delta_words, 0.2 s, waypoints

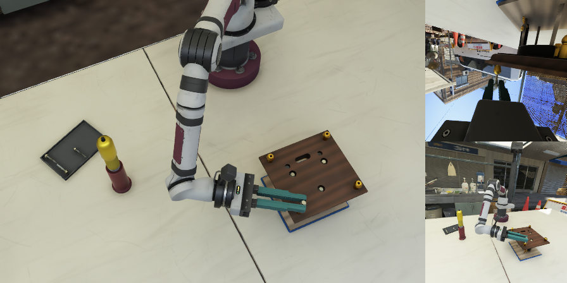R 175 853 338, 99 3 -15, 15 -1 99, 11. Camera 1005, 0 87 49, 100 0 0

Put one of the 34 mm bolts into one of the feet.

R down 5 away 1 tipright 1 close 11
